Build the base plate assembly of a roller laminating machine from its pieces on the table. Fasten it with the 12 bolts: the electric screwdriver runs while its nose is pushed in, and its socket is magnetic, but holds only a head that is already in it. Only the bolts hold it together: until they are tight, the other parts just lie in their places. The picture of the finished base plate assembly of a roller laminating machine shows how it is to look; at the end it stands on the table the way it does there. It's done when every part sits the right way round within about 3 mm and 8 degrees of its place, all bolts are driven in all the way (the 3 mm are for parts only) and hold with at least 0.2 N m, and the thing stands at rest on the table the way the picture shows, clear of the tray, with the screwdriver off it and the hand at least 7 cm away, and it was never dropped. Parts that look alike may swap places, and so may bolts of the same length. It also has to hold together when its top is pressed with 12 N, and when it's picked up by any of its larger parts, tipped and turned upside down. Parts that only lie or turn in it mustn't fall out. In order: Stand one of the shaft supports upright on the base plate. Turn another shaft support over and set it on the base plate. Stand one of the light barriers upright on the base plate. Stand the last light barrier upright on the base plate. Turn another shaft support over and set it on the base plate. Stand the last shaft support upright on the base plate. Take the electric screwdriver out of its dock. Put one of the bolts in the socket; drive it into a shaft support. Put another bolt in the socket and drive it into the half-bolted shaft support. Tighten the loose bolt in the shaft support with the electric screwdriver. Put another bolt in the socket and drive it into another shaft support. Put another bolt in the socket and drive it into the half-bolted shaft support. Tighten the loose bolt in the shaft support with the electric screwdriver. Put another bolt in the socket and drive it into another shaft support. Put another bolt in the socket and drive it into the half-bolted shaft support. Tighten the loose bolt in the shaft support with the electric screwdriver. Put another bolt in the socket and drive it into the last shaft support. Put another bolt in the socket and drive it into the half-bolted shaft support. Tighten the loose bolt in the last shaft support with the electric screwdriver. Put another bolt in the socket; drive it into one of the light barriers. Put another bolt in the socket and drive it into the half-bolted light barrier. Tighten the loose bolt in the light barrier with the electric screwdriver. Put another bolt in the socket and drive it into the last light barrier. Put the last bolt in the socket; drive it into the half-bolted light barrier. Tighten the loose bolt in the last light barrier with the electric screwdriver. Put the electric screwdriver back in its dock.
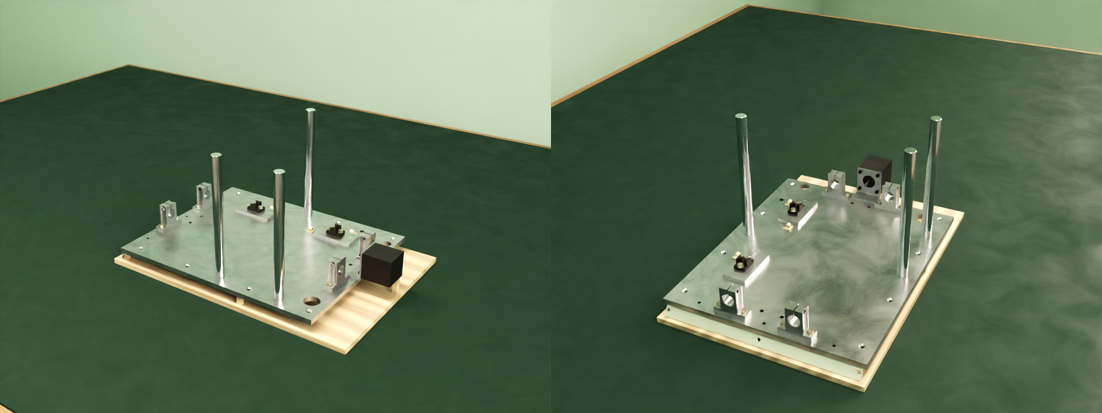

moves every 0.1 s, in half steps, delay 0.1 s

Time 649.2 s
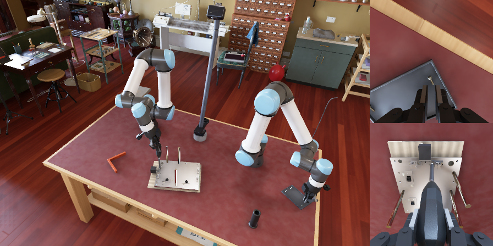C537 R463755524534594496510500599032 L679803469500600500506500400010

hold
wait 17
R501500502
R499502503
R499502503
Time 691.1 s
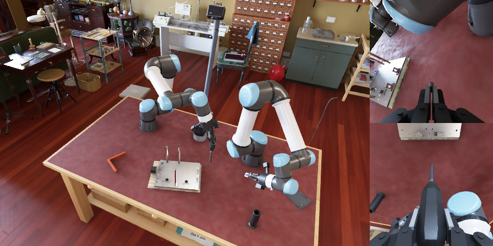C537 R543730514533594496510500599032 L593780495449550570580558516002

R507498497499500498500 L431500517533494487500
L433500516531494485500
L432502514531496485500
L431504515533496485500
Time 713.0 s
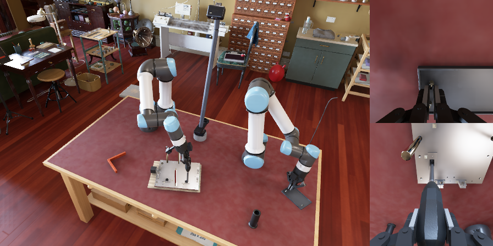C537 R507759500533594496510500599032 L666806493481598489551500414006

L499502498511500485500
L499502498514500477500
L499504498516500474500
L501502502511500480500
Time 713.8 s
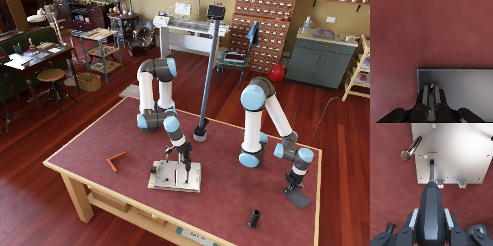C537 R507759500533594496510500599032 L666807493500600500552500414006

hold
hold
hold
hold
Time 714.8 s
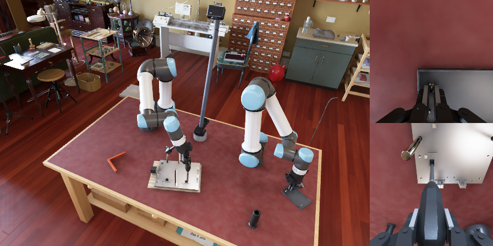C537 R507759500533594496510500599032 L666807493500600500552500414006

L500500500
L500504500500500500506
hold
hold
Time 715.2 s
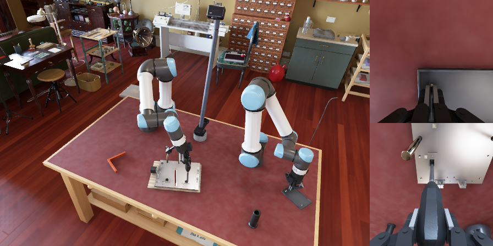C537 R507759500533594496510500599032 L666807493500600500552500414002

L500502500
hold
hold
hold
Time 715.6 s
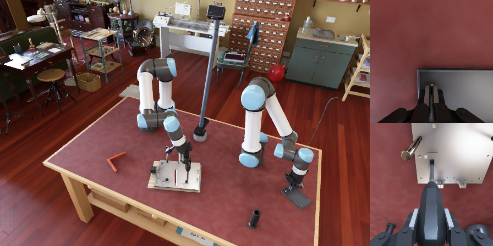C537 R507759500533594496510500599032 L666807493500600500552500414002

hold
hold
L500498500
L500492500
L500488500
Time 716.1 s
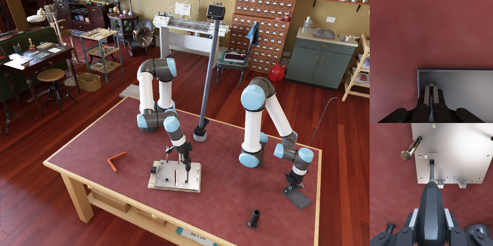C537 R507759500533594496510500599032 L666807493500600500552500414002

L500486500
L500488500
L500490500500500500490
L500492500
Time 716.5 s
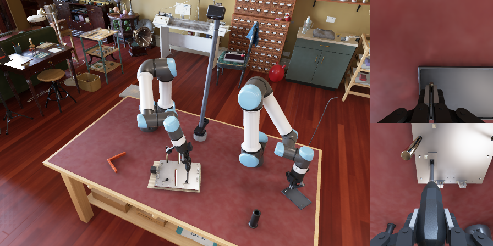C537 R507759500533594496510500599032 L666804493500600500552500414002

L500492500
L500494500
hold
hold
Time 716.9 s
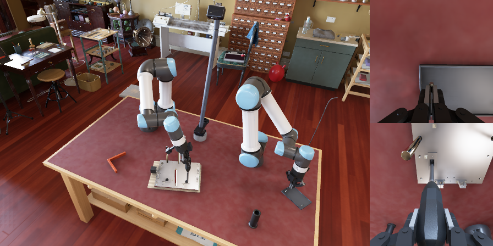C537 R507759500533594496510500599032 L666802493500600500552500414002

hold
hold
hold
hold
hold
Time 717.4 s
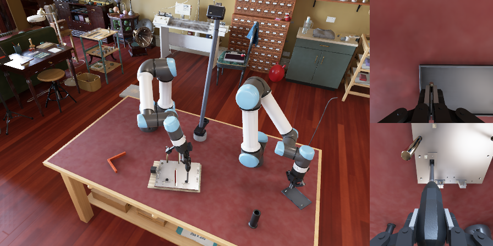C537 R507759500533594496510500599032 L666802493500600500552500414002

hold
hold
hold
hold
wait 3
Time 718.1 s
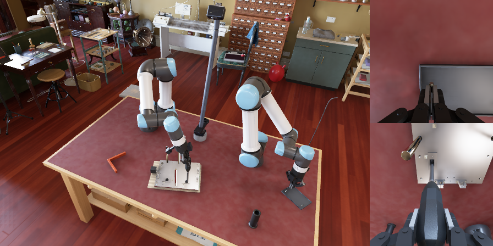C537 R507759500533594496510500599032 L666802493500600500552500414002

hold
hold
hold
hold
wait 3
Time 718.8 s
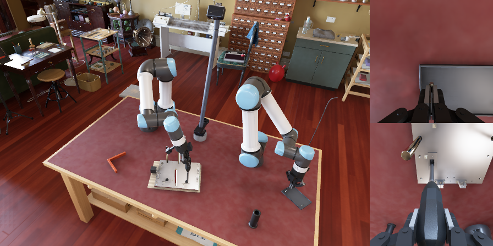C537 R507759500533594496510500599032 L666802493500600500552500414002

hold
hold
hold
hold
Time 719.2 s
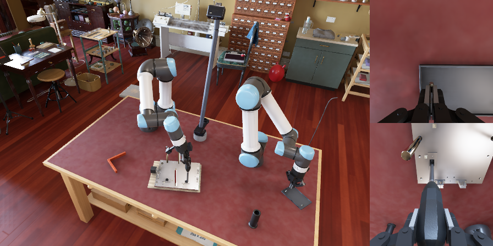C537 R507759500533594496510500599032 L666802493500600500552500414002

hold
hold
hold
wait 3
R500504500
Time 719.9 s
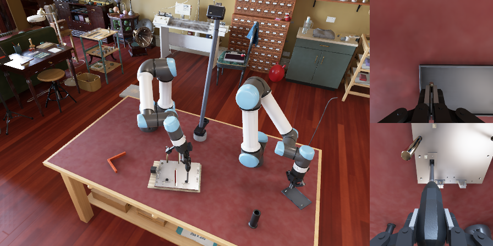C537 R507759500533594496510500599032 L666802493500600500552500414002

R500500500 L496496500501500502500
R500494500 L489490500502498506500
R500486500 L481484501504492509500
R505472502 L469478504506488515500
R515456505 L457472505508486520500
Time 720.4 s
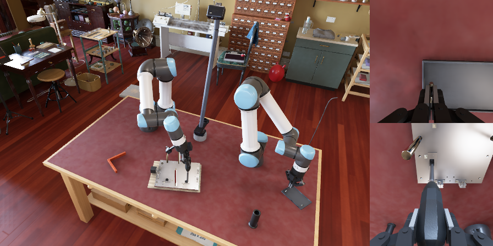C537 R507758500533594496510500599032 L664800493497600501554503416002

R527450508 L450470505512484525500
R541444516 L444470505517482526500
R558438522 L442472506519480525500
R571438525 L442474506521480524500
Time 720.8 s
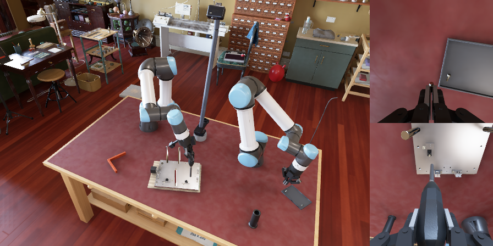C537 R513748502533594496510500599032 L653794494480598508562519424002

R578444529 L440476507524482523500
R581450530 L440476507525482520500
R580458528 L440478507526482517500
R573466527 L440480507528484515500
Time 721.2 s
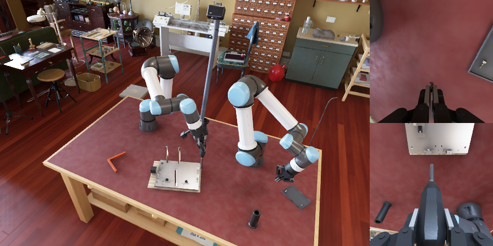C537 R530736508533594496510501599032 L640789496464591520568540438002

R558478522 L438482508531484513500
R541486516 L438482506532484511500
R523492508 L438484506532486509500
R510494504 L438486508533486506500
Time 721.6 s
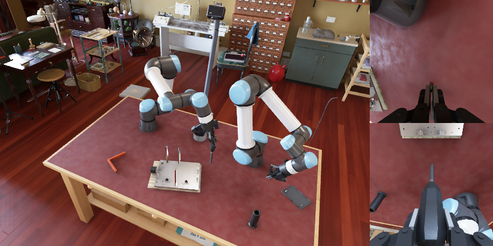C537 R543731513533594496510501599032 L627785497454582534570557458002

L440488507534488504500
L440488507534488504500
L438490506533488502500
L438492508534490499500
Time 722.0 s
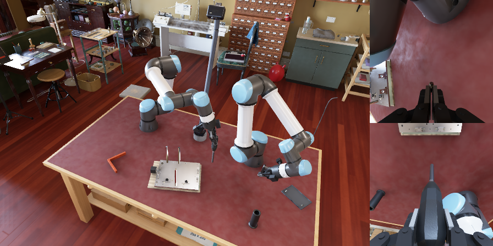C537 R544730514533594496510501599032 L613782499448571548572567480002

L440492507535492497500
L440494507535492495500
L439496505534492493500
L438496506533492491500
